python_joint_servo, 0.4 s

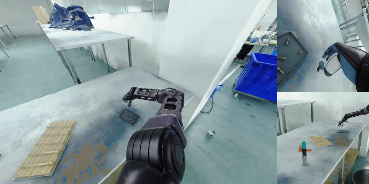R joints -38 69 24 88 52 -41 6, 344 -584 62, -12 -28 -95, 98 -19 -6, 5, tips 15 27 90, 15 52 91, 5 36 62, -8 34 55, -17 33 50. Torso joints 667. Base. Head -70 39. Camera 78 -84 639, 26 -73 -63, -94 -33 0
arm.servo_j([-0.668, 1.201, 0.418, 1.540, 0.899, -0.720, 0.107])
arm.gripper.move(0.005)
arm.move_thumb(0.015, 0.027, 0.090)
arm.move_index(0.015, 0.052, 0.091)
arm.move_middle(0.005, 0.036, 0.062)
arm.move_ring(-0.008, 0.034, 0.055)
arm.move_little(-0.017, 0.033, 0.050)
torso.move(0.667)
base.move(0.000, 0.000, 0.000)
head.move(-1.230, 0.682)

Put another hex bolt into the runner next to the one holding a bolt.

arm.servo_j([-0.809, 1.096, 0.624, 1.560, 1.350, -0.730, -0.181])
head.move(-1.228, 0.682)
